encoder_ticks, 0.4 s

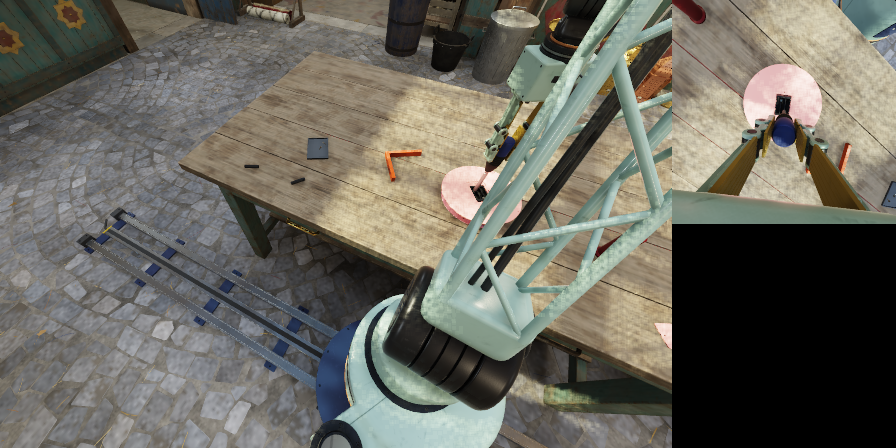R joints 62 18 126 0 36 -36, 293 -493 185, -1 1 -100, 43 90 0, 37. Torso joints 6. Base. Camera 41 174 664, 48 -29 -83, -51 -86 0
2753,2257,3477,2048,2460,1634,37,6,0,0,2048

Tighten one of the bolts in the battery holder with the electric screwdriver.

2755,2264,3479,2056,2455,1626,27,6,0,0,2048
